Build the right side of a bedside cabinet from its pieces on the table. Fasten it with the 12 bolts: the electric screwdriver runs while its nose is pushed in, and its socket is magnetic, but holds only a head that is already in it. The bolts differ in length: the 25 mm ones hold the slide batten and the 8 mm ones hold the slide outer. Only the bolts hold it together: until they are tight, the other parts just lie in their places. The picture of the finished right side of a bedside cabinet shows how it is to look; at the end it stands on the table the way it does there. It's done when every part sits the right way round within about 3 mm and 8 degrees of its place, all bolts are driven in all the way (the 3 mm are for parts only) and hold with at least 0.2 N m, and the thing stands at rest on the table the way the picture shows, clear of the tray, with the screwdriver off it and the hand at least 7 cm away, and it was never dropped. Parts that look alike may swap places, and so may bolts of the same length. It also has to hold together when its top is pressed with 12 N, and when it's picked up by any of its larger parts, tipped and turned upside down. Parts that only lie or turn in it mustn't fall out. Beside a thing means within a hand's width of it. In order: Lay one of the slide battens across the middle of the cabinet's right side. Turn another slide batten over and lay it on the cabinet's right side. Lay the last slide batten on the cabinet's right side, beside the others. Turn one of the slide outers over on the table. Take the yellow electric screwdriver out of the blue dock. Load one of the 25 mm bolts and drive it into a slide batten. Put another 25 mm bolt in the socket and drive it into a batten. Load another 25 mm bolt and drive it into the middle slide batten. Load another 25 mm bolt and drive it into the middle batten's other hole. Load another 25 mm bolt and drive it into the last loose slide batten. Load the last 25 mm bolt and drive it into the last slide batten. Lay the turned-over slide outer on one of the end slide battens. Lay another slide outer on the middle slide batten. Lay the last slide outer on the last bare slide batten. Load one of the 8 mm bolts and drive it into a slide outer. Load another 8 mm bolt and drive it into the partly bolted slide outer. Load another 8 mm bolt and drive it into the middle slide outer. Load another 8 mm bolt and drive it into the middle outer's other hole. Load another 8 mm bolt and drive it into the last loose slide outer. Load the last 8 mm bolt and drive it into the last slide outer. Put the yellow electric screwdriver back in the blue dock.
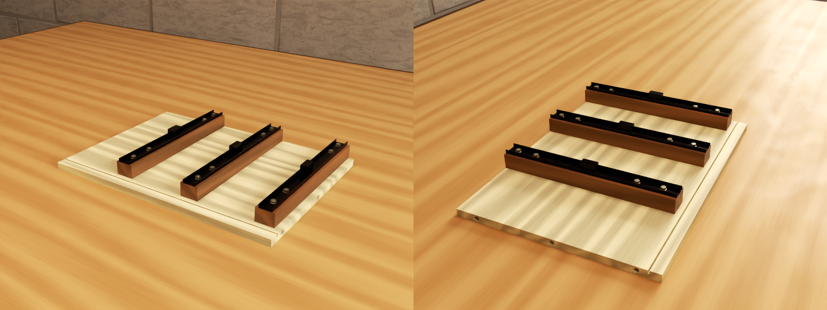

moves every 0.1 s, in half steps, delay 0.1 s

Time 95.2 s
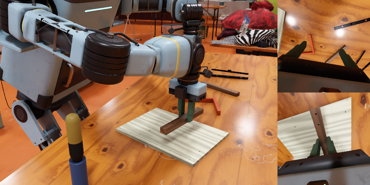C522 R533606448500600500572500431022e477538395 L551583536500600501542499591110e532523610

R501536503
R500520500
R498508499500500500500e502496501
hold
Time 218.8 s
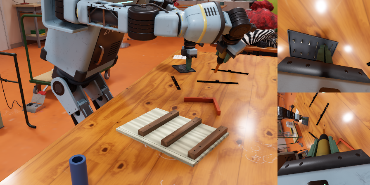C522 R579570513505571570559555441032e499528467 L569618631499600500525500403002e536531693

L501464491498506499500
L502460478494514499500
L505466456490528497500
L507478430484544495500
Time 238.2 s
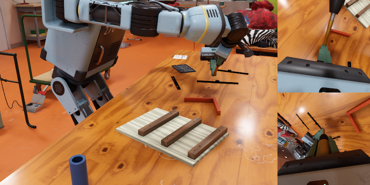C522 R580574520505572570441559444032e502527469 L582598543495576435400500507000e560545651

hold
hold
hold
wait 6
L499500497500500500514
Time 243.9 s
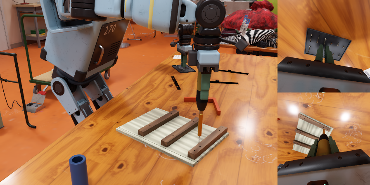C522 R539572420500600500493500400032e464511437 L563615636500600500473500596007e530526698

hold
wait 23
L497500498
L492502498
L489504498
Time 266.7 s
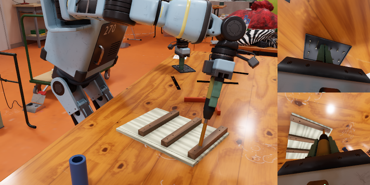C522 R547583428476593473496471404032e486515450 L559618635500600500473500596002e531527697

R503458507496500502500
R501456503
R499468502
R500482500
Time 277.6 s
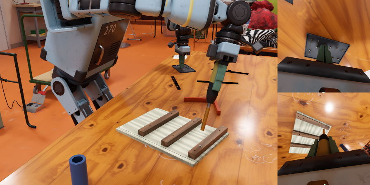C522 R551572435476594477500476403032e488511452 L559613634500600499472501596002e530526698

R534494583537482492500 L512468442488480504500
R536492594543480491500e513502513 L520480416481468507500
R537490602544480489500 L524488402480462509500
R537488602545480487500 L525490396479460508500
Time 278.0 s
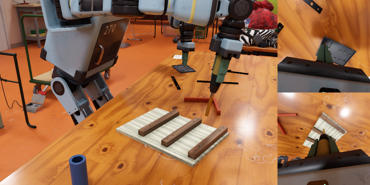C522 R557571452483599500512502401032e489511454 L562608620496599489455508589002e534528694

R537490602544478485500 L526490394478460510500
R538488603544480482500 L528486391478460510500
R538486600542480481500 L526486392477462512500
R537484602541480478500 L525486393478462513500e539522447
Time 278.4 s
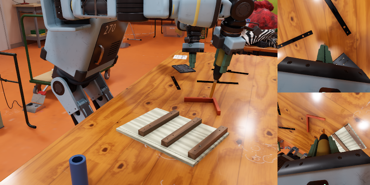C522 R565569474492595530529531410032e492515457 L568606596495596472430516569002e544534684

R537484602542482476500 L526486394479462515500
R540484599541482475500 L530488392478462517500
R539486594538484476500 L529488394477464519500
R532488587534486479500 L527486397479464520500
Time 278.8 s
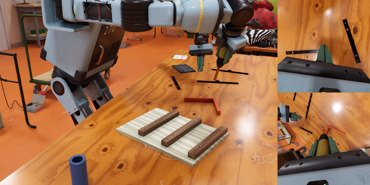C522 R575565498503580560551551430032e496523462 L575603570493588453410514540002e554542668

R522502572526490483500 L525486401479466520500
R514514558516494489500 L524486402480466518500
R507520539508496495500 L523488416483470516500
R503516523 L518490431486478512500e512512456
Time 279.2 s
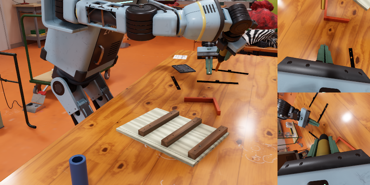C522 R579568511506571570559554440032e499529466 L580600549494580440401504515002e558547655

R501510510 L512494453489486510500
R500502504 L504496474494490506500
L503496488
hold
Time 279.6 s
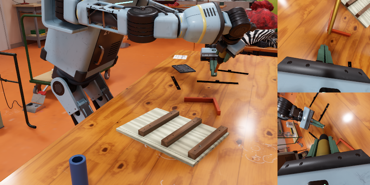C522 R579569512505571570559555441032e499530466 L582599542495576435400499507002e559548650

L500500500
hold
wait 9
R502502504
R504508512
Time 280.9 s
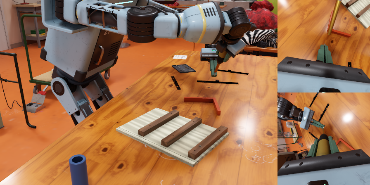C522 R579569512505571570559555440032e499530466 L582599542495576435400500507002e559548650

R505514519
R505516522e507502511
R505514519
R503510514
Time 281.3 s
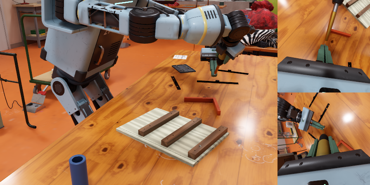C522 R580572517505571570559555441032e501531469 L582599542495576435400500507002e559548650

R502510508
R500506507 L500498500
R500502504
R500498504
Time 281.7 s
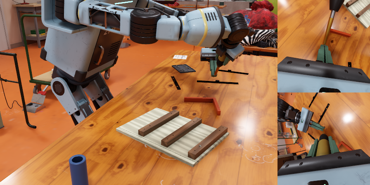C522 R580574518505571570559554440032e501532470 L582599542495576436400500507002e559548650

R501498505
R502500504
hold
R498504499
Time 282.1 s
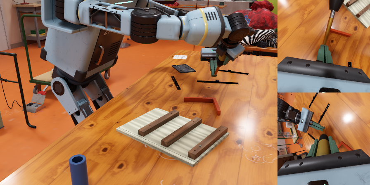C522 R581574519505571570559555441032e501531470 L582599543495577436400500507002e559548650

R496504500
R495504501
R495500504
R497498505
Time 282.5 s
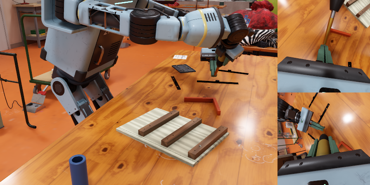C522 R580574518506571570559554440032e501532469 L582599542495577436400500507002e559548650

R499498506502500501500
R501498505
R502498504501506505500
R502500504501516514500
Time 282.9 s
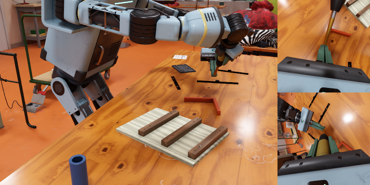C522 R580574519505571571558555440032e501532469 L582599542495577436400500507002e559548650

R501502503502524524500
R500504500502532532500
R499502502503536534500
R501502503502536536500
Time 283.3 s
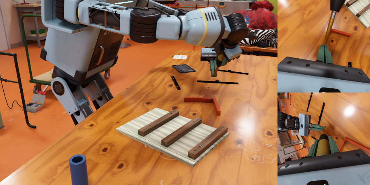C522 R580574519505571570534565432032e501531469 L582599543495577436400500507002e559548650

R501502503502536536500
R500502504502536536500
R500502504503536534500
R501502503503536534500
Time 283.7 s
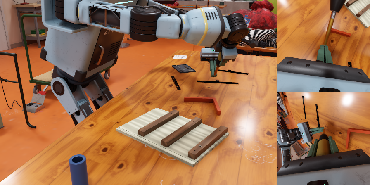C522 R580574519505571570492570429032e501530469 L582599543495577436400500507002e559548650

R501502503502536536500
R501502503502536536500
R501502503502536536500
R501500503503536534500
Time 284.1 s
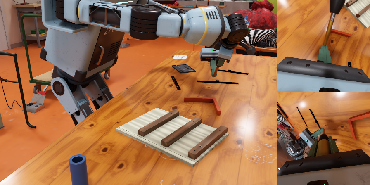C522 R580575519505571570455564438032e501529470 L582599542495576436400500507000e559548650

R501500503503532530500
R501500503503524523500
R501500503501514514500
hold
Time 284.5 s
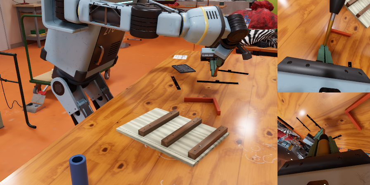C522 R580575519505571570435556448032e501528469 L582599542495577436400500507001e559548650

hold
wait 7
L499498497498500499514
L499498497498500499512
L498498499
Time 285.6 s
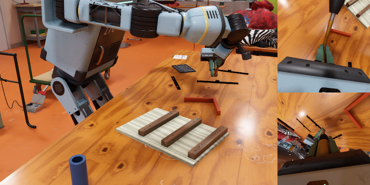C522 R581575519505571570433555449032e502528470 L582599542495576435400500507013e559548650

hold
hold
hold
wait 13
R498492492 L501494510
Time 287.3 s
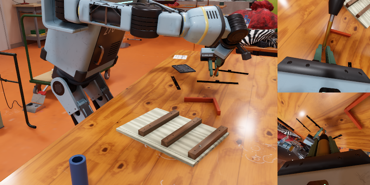C522 R580575520505571570434555449032e502528470 L582599542495576435400500507014e559548650

R497482482 L500486523502500501495
R495476469497498498500 L498486538504494505500
R493480461492496498500 L494492552507484511500
R486488445487490494500 L488504570513472517500
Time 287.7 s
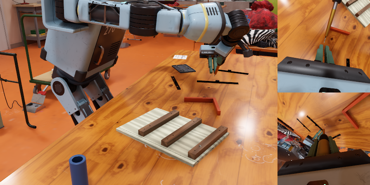C522 R580572515505573568435554447032e501526468 L581596548496577437400497504007e558547654

R480494432479484492500 L483512586519462523500
R476496416474482489500 L480516595523454528500
R475492406471478487500e478464470 L479516600524450531500
R474494400470476489500 L480514598525448529500
